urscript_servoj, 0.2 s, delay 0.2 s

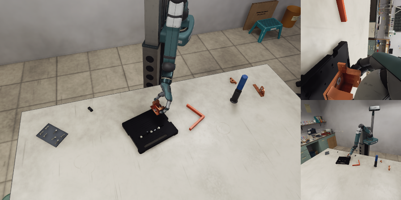R joints 85 45 119 -38 -59, 88 -577 85, -47 -52 -71, 74 -67 -1, 66, tips 16 6 125, 24 87 125, 7 87 125. Torso joints 636. Base. Camera 266 -1320 1047, -19 62 -76, 96 29 0
servoj([1.4847, 0.7782, 2.0695, -0.6623, -1.0299])
rq_move(81)
set_thumb([0.016, 0.006, 0.125])
set_index([0.024, 0.087, 0.125])
set_middle([0.007, 0.087, 0.125])
set_torso([0.636])
set_base([0.000, 0.000, 0.0000])

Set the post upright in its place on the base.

servoj([1.4800, 0.7802, 2.0694, -0.6637, -1.0266])
rq_move(119)
set_thumb([0.018, 0.044, 0.118])
set_index([0.022, 0.066, 0.123])
set_middle([0.005, 0.068, 0.122])
set_base([0.000, 0.000, 0.0003])
